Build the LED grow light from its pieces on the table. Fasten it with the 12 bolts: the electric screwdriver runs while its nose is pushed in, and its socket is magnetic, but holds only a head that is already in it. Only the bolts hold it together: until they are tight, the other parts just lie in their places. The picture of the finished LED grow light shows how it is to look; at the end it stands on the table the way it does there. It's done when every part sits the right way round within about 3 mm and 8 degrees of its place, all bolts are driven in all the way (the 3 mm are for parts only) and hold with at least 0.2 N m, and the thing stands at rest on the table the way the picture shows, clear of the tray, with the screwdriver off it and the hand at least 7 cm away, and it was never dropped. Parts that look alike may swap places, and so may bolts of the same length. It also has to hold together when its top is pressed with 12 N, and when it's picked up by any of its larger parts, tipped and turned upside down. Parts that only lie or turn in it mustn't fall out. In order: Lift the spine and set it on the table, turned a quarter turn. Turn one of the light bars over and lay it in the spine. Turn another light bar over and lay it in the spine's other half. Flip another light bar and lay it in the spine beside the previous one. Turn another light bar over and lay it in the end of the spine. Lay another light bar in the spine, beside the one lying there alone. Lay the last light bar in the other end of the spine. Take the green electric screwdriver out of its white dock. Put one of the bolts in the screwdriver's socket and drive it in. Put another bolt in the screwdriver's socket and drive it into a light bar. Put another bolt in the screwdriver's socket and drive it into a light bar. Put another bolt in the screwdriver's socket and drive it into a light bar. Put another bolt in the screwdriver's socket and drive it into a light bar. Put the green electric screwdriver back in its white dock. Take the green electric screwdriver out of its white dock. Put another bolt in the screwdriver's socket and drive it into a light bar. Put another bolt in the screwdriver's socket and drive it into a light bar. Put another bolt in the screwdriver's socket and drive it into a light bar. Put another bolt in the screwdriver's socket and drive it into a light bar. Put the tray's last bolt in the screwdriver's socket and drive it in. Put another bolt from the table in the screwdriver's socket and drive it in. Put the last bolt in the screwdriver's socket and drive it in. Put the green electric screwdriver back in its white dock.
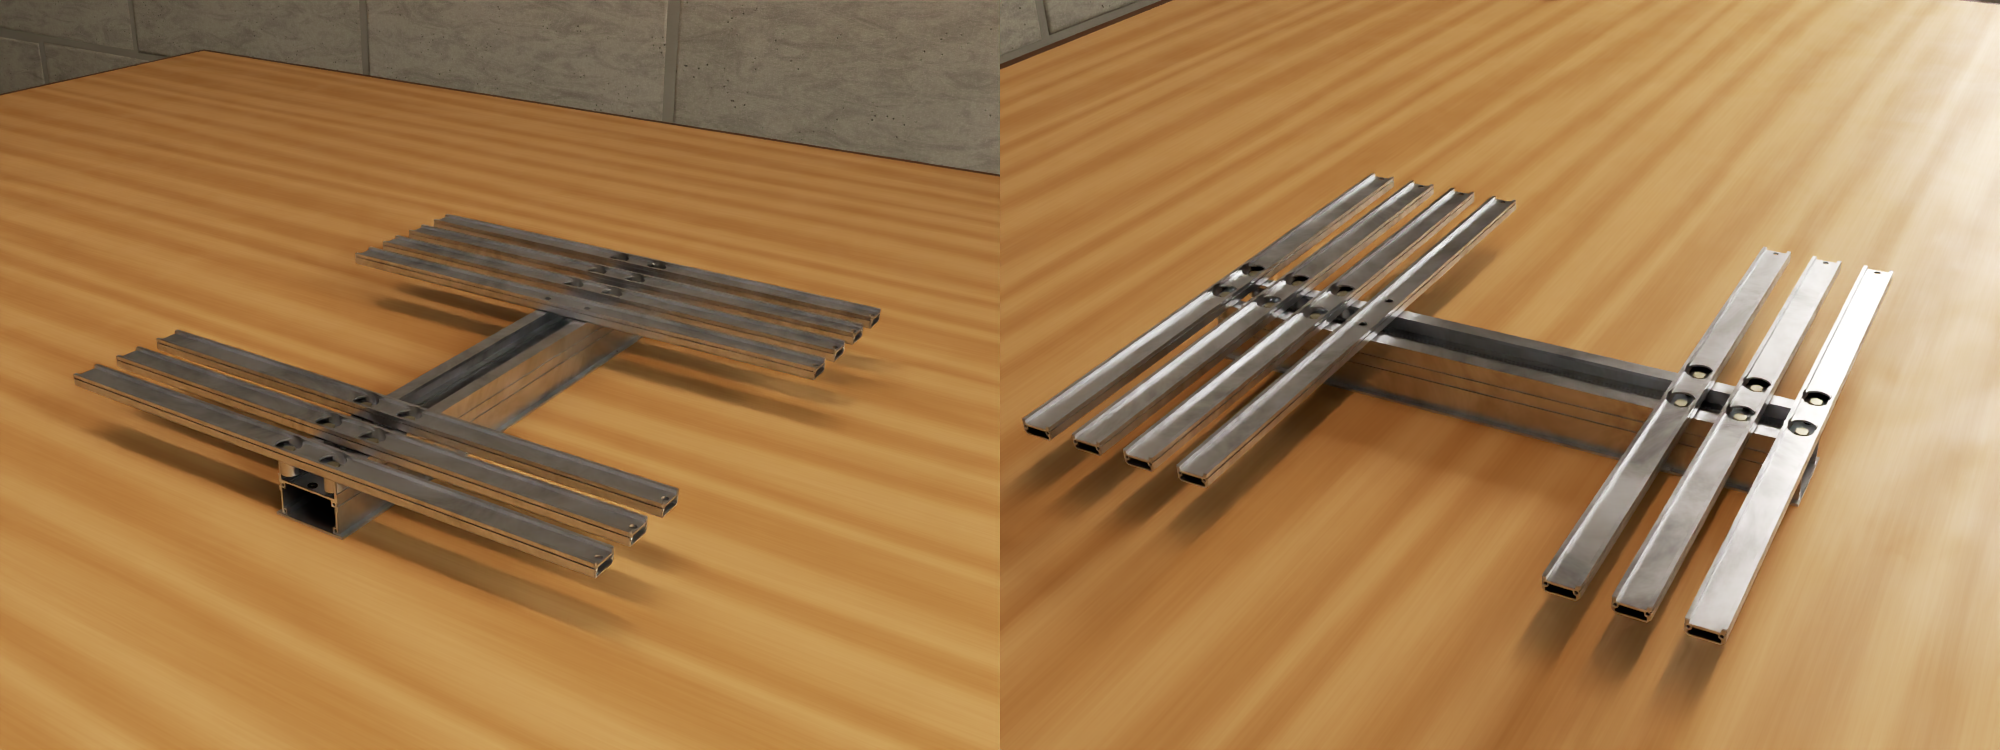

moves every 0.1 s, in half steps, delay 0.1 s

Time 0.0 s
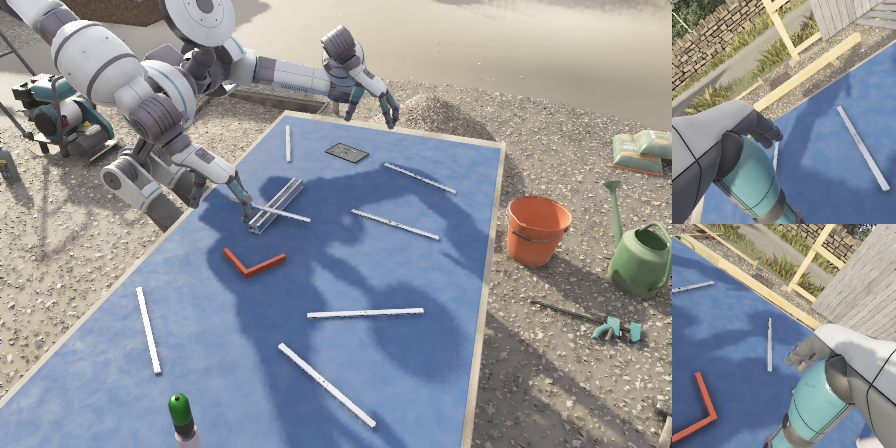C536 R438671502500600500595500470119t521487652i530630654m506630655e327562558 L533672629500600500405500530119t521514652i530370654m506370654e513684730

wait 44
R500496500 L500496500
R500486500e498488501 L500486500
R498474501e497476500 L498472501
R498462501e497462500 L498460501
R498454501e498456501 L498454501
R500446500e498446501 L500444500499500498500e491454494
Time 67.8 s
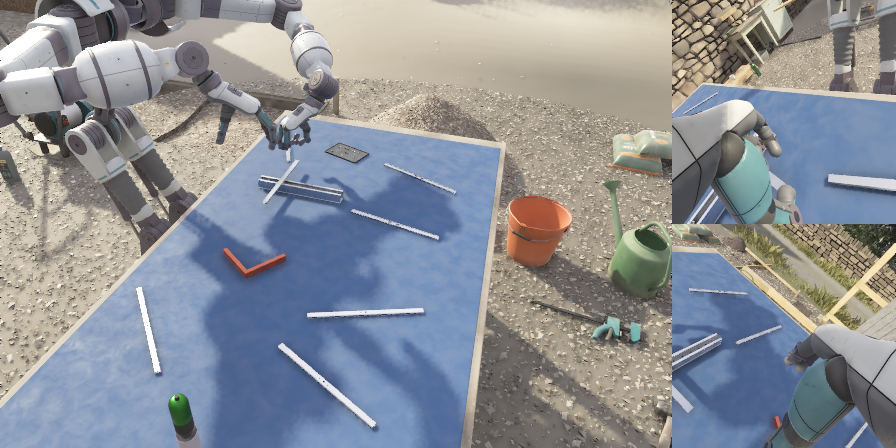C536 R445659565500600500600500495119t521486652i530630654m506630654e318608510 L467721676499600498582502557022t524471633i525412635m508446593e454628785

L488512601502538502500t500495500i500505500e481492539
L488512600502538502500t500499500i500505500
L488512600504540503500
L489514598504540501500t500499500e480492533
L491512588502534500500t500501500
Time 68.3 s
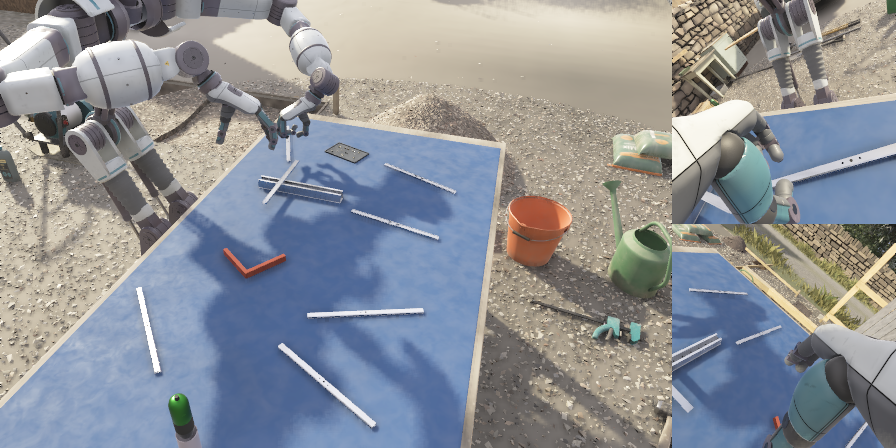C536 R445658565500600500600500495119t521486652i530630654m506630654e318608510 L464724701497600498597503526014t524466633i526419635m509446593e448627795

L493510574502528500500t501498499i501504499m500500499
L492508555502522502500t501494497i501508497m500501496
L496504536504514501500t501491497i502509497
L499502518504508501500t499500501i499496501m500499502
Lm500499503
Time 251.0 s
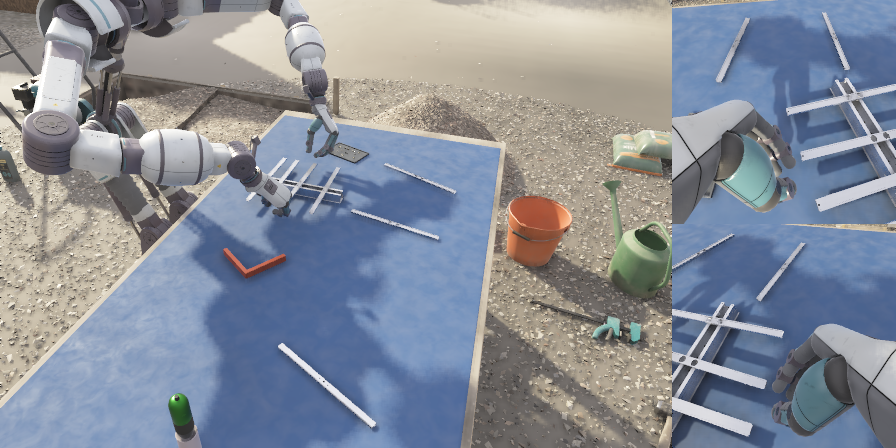C536 R458724583482583553589537472012t521542653i534574654m509574654e342637516 L486724673455583467412463528012t521458653i534426654m509426654e450618796

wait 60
L500502500
R499504502 L501506498
R499512504 L502512494
R499520507 L503520490
R500522510 L504522488
R501520511500502500500 L504520488500502500500e510504482
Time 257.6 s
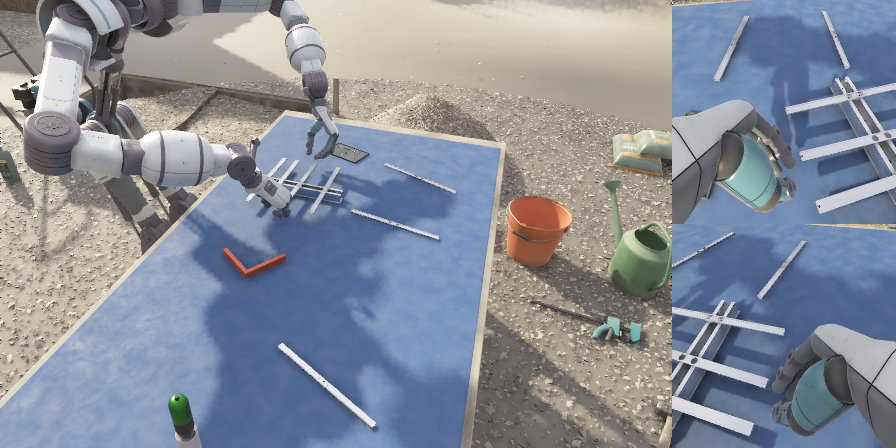C536 R457727584482583553589537472012t521542653i534574654m509574654e342639517 L487727671454583467412462528012t521458653i534426654m509426654e451620793

R502514510500504500500 L502512488500504500500
R502506507500504500500 L499506492
R499504504 L498504496500502500500
R499500502500502500500
hold
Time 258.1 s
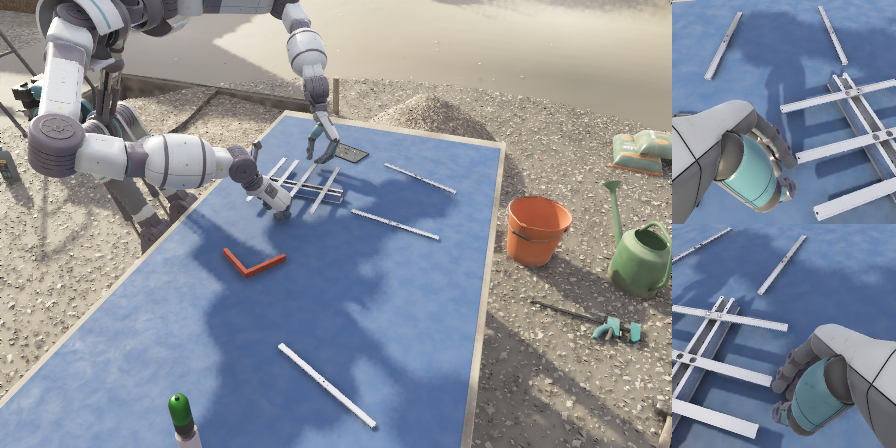C536 R458729586483583554588537470012t521542653i534574654m509574654e343640517 L487729669454583468412462530012t521458653i534426654m509426654e453620791

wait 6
R502500501 L498500499
hold
R502500504 L500500497
R502500504 L500500497
R502500504 L498500496
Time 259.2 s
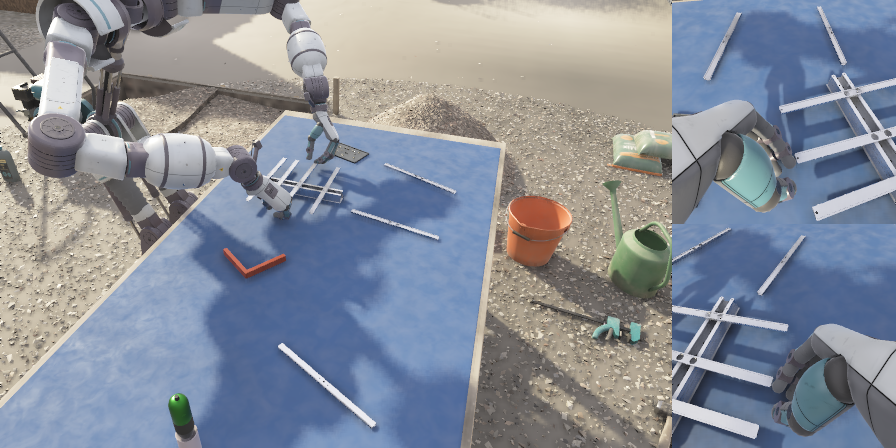C536 R458729586483583554588537470012t521542653i534574654m509574654e344640518 L487729669454583468412462530012t521458653i534426654m509426654e453620791

R502500504 L498500496
L498500496
R502500504 L498500496
R501500506 L499500494
R500500500 L500500500
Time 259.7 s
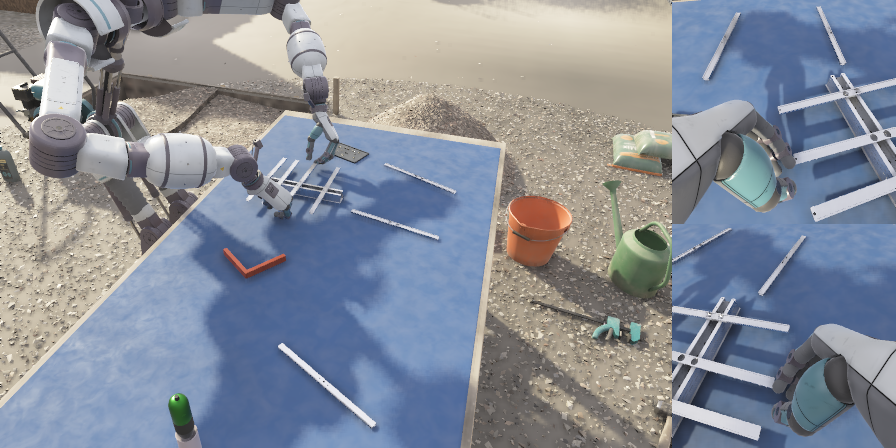C536 R458729587483583554588537470011t521542653i533573654m509574654e344640518 L486729669454583468412462530012t521458653i534427654m509426654e453621790

hold
Ri501502500 Li500498501
Ri501502500
Ri501502501
hold
Ri500501501
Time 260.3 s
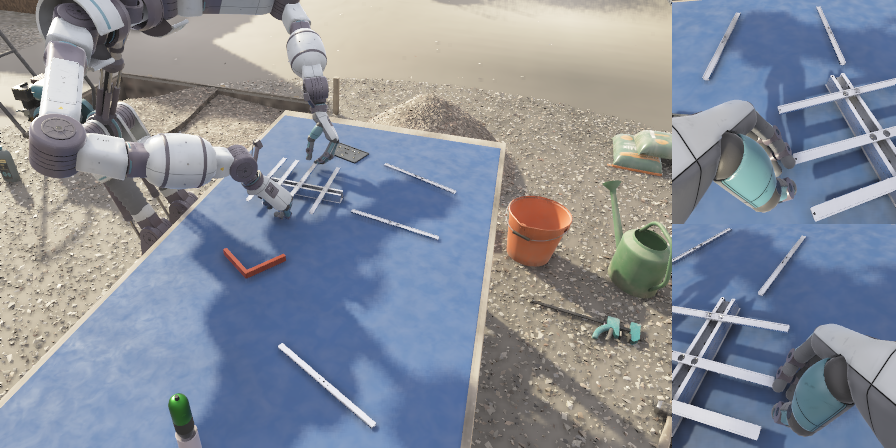C536 R458729587483583554588537470012t521542653i534575655m509574654e344640518 L486729669454583468412462530012t521458653i533426655m509426654e453621791

L500500500
hold
Li501499500
R500500503
L500500497
R500496503i500500499 L500496497
R500492503 L498490496
R499486504 L498486496
R499484504i500501501 L497484497
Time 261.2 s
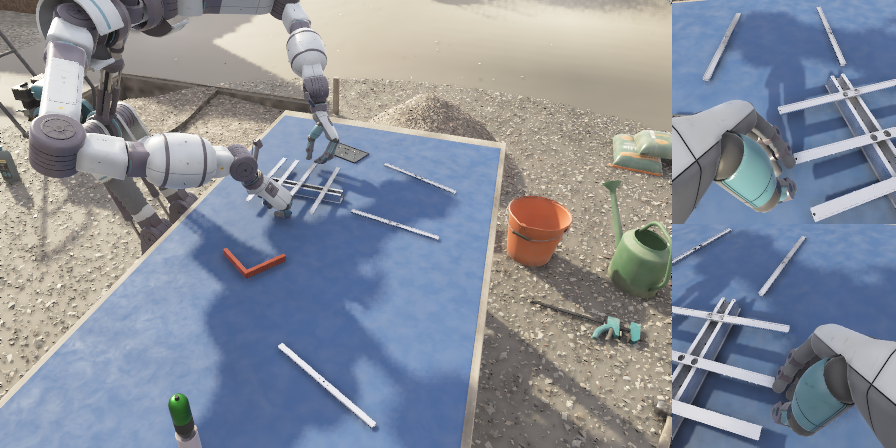C536 R458728587483583554588537470012t521542653i533574654m509574654e344640517 L486728669454583468412462530012t521458653i534426654m509426654e453620791

R492484506 L487484500
R482488509 L477486502
R466494513 L461492507
R454498519 L450496511
R445500523i501502500 L441498516e483498527
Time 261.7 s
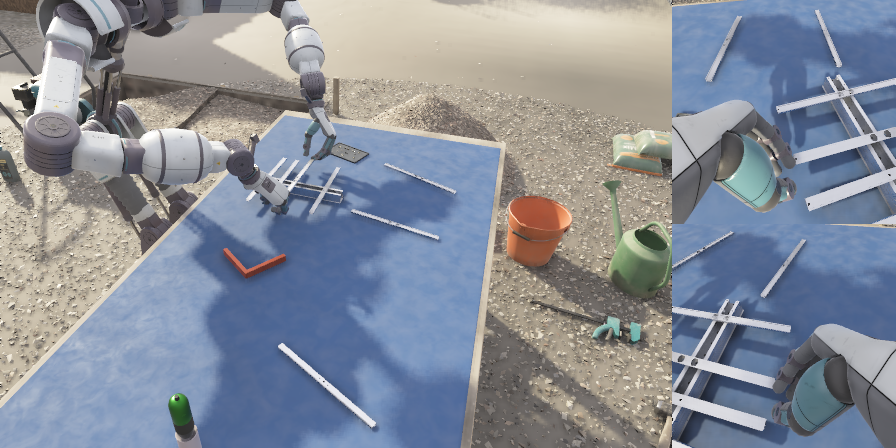C536 R452725589484583554588537469012t521542653i533574655m509574654e339638516 L480725670454583468412462529012t521458653i534426654m509426654e450620795

R444498521 L441498516
R444502521i502502501 L439500518
R446502518e467488493 L441502516
R453506516 L447504514
R464508512 L460508508
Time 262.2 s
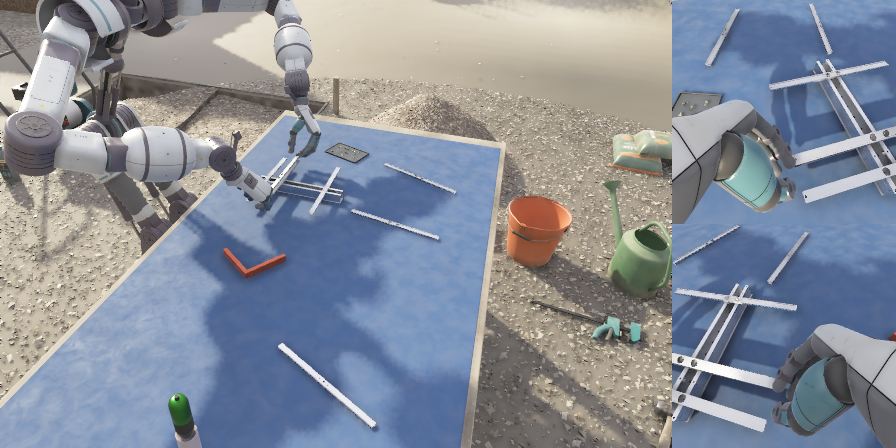C536 R439725593484583554588537469012t521542653i534575655m509574654e330636514 L466725675454583468412463529012t521458653i534426654m509426654e445620803

R478516508 L477514507
R492518504 L490518502
R498516499i499500500 L498516499
R501514498 L501514498
R500508500 L500508500
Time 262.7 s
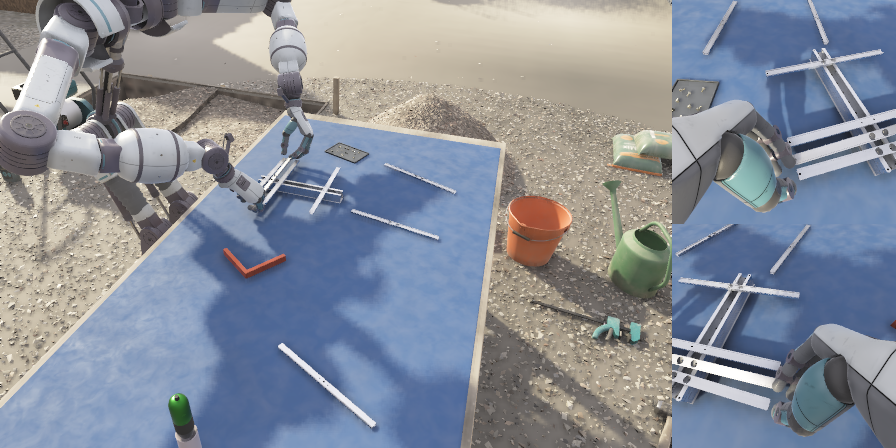C536 R437729594483583554588537470012t521542653i534575655m509574654e329637514 L463729676454583468412462530012t521458653i534425655m509426654e444623803

Ri500500499
L499502502
R500502500
Li499500500
hold
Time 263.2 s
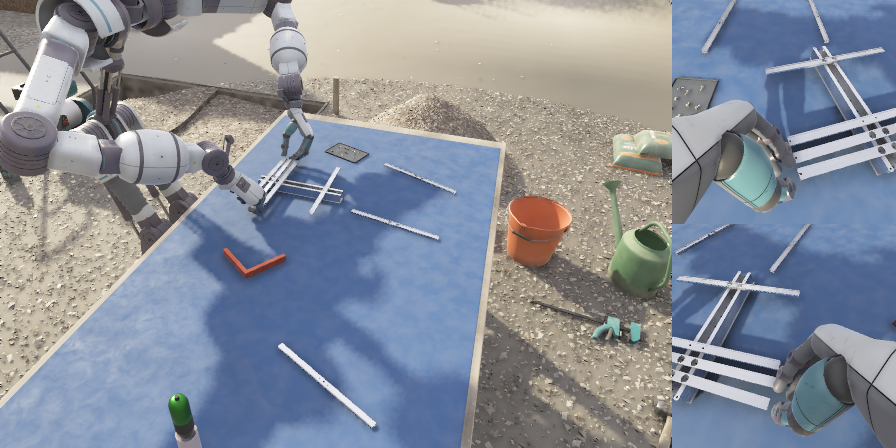C536 R436729594483583554588537470012t521542653i534574654m509574654e329637515 L463729676454583468412462530012t521458653i534425655m509426654e444623803

hold
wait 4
Li501501500
hold
hold
hold
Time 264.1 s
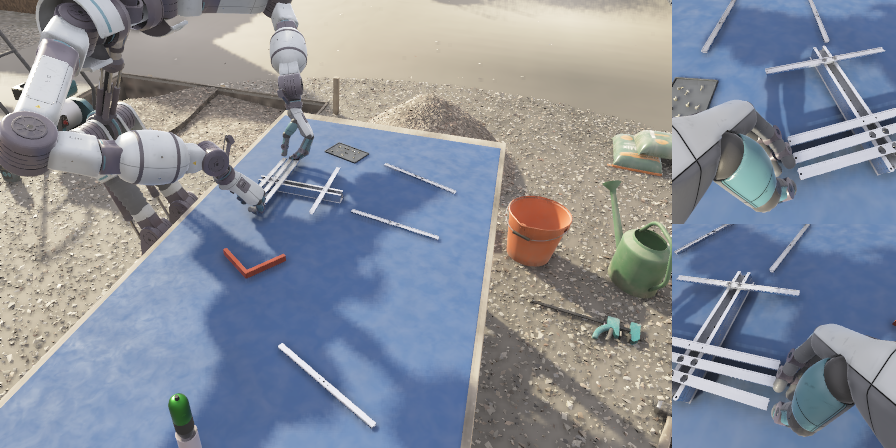C536 R436729594483583554588537470012t521542653i534575654m509574654e329637515 L463729676454583468412462530012t521458653i534426655m509426654e444623803

Ri500499501
Li500499500
hold
hold
hold
Ri500501500 Li499500500
